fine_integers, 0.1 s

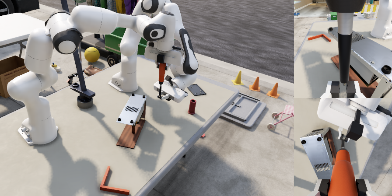R 473 131 382, 0 2 -100, 98 21 0, 35. L 476 141 193, -17 -97 -19, -99 17 0, 9. Camera 1164 -1007 1012, -48 70 -53, 80 59 6
47302,13063,38182,-19650,-24360,-187,3453,47616,14051,19278,12078,-14347,9946,943

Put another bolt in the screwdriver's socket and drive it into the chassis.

47295,13067,38272,-19656,-24359,-184,0,47722,14662,19379,12091,-14353,9936,1671
